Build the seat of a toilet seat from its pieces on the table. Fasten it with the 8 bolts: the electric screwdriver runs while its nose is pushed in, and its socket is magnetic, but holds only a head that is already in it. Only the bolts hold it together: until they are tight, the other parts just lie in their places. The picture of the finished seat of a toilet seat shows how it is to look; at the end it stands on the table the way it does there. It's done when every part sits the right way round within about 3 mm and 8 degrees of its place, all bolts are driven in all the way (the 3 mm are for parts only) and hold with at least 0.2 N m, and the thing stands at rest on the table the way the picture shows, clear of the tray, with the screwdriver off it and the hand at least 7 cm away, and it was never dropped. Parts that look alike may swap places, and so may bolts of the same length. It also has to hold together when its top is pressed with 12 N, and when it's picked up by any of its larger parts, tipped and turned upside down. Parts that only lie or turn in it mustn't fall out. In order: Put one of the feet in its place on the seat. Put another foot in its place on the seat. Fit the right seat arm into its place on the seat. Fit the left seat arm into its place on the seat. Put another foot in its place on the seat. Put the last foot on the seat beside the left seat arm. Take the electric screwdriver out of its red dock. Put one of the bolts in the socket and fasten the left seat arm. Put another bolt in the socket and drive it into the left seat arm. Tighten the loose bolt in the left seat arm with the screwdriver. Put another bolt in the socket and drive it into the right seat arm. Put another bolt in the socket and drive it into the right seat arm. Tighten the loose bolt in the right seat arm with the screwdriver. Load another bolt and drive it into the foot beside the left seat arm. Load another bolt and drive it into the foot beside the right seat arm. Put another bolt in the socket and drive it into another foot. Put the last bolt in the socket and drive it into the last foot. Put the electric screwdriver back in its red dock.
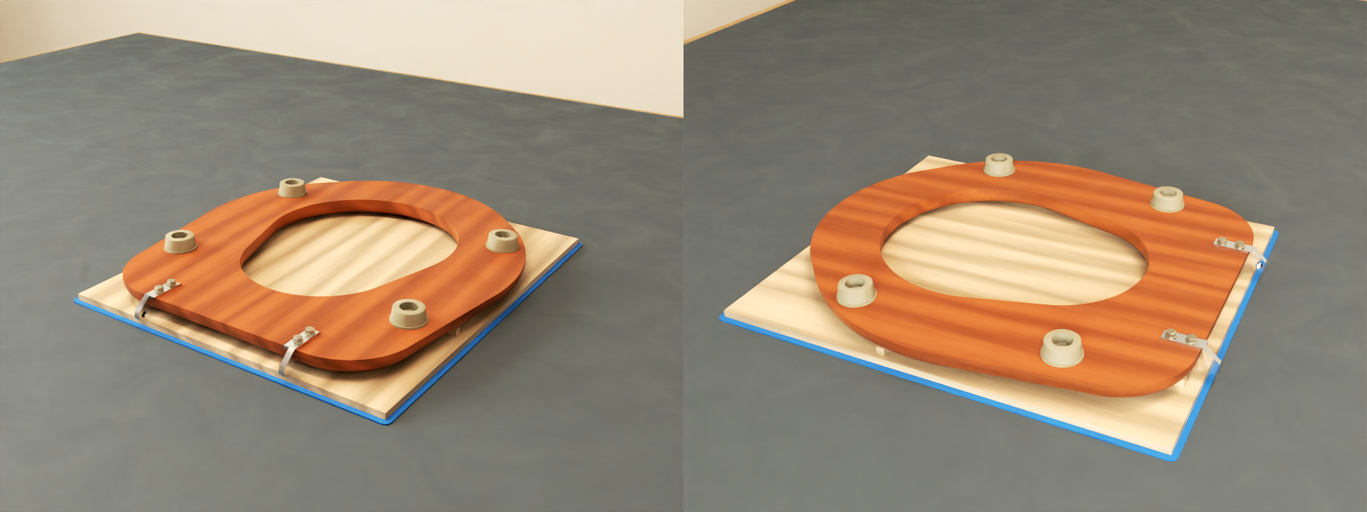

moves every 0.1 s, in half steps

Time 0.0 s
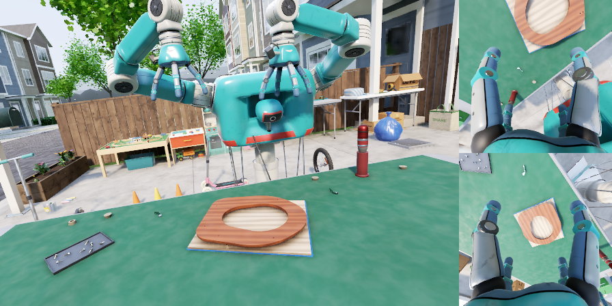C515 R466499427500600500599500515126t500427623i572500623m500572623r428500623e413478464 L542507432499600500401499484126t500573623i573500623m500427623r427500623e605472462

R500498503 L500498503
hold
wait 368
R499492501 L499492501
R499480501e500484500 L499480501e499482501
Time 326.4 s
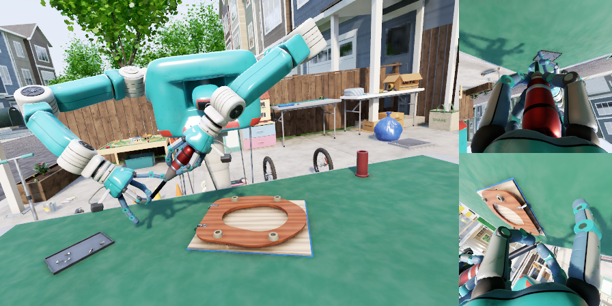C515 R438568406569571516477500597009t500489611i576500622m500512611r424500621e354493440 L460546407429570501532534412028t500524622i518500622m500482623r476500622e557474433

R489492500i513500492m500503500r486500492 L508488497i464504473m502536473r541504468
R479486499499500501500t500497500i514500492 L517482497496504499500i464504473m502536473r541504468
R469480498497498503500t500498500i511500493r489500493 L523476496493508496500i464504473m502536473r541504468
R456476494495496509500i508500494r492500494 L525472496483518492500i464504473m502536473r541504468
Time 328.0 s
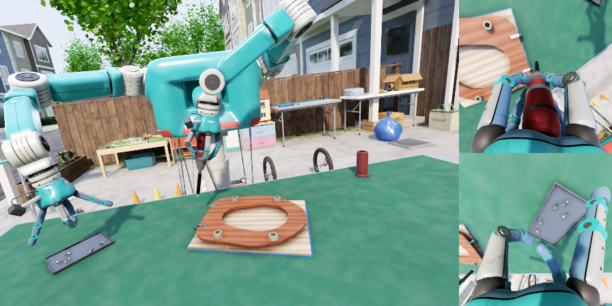C515 R391574389518598505450505586009t500489611i594500611m500511610r408500612e351483441 L476546425476597502405477478028t500523622i517500622m500482623r476500622e551457436

R458540480491488524500r497500497 L504520534484580476500t500470481i464504473m502536473r541504468
R468540484494490521500i503500497r498500498 L502522527488572478500i464504473m502536473r541504468e458506499
R477540489495492517500r495500496e521514481 L504522523491562480500i464504473m502536473r541504468
R484530493498494511500 L503518517495546487500i464504473m502536473r541504468
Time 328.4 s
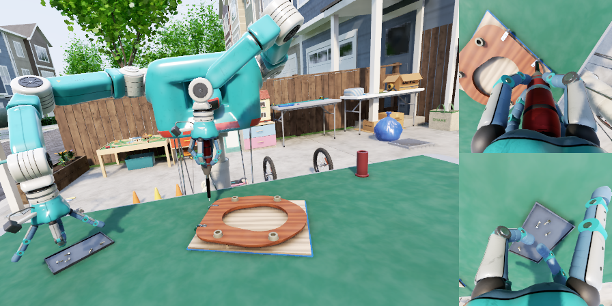C515 R384583386504600502443501582009t500489611i594500610m500511611r408500612e355487438 L478552430492600501405492530028t500523622i517500622m500482623r476500622e542458435

R491518497497496506500i502500498 L502512510498530493500i464504473m502536473r541504468
R496510502 L500504506498514496500i464504473m502536473r541504468
R497502503499500501500 Li464504473m502536473r541504468
L500496503i464504473m502536473r541504468
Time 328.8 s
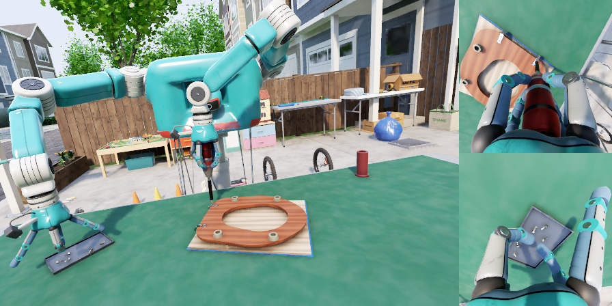C515 R383586385502600501442500581009t500489611i594500611m500511611r404500609e356488437 L478554431495600501408495539028t500523622i517500622m500482623r476500622e540460435

R501494501 Li464504473m502536473r541504468
Li464504473m502536473r541504468
Li464504473m502536473r541504468
Li464504473m502536473r541504468
Li464504473m502536473r541504468
Li464504473m502536473r541504468
Li464504473m502536473r541504468
Li464504473m502536473r541504468
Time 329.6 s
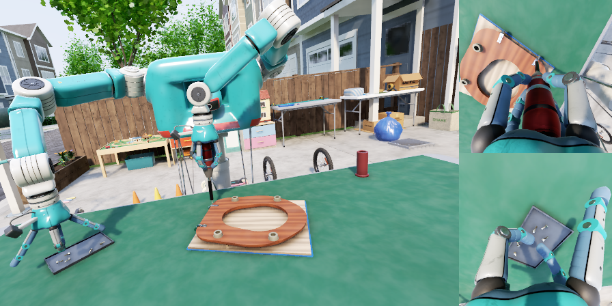C515 R383586385502600501442500581009t500489611i594500611m500511611r404500609e356488437 L478554431495600501408495539028t500523622i517500622m500482623r476500622e540460435

Li464504473m502536473r541504468
Li464504472m502536472r541504467
Li464504472m502536472r541504467
Li464504473m502536473r541504468
Li464504473m502536473r541504468
Li464504473m502536473r541504468
Li464504472m502536472r541504467
Li464504472m502536472r541504467
Li464504473m502536472r541504467
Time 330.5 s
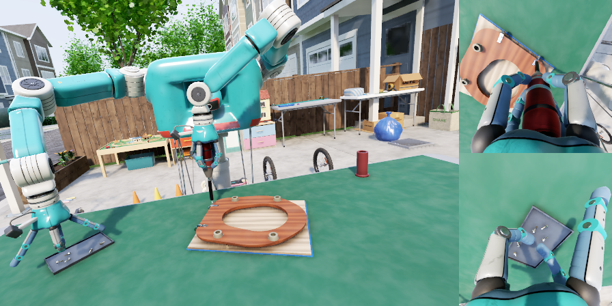C515 R383586385502600501442500581009t500489611i594500611m500511611r404500609e356488437 L478554431495600501408495539028t500523622i517500622m500482623r476500622e540460435

L499496501i464504473m502536472r541504467
L499498501500500497500i464504473m501536472r541504467
L499500501i464504473m501536472r541504467
L499498501500500497500i464504473m501536472r541504467
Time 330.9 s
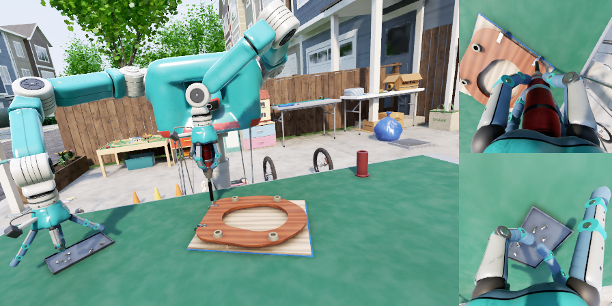C515 R383586385502600501442500581009t500489611i594500611m500511611r404500609e356488437 L478555430497600501408496539028t500523622i517500622m500482623r476500622e539461435

Li464504473m501536472r541504467
Li464504473m501536472r541504467
L499494501i464504473m501536472r541504467
Li464504473m501536472r541504467
Li464504473m501536472r541504467
Li465504473m501536472r541504467
Li465504473m501536472r541504467
Li465504473m501536472r541504467
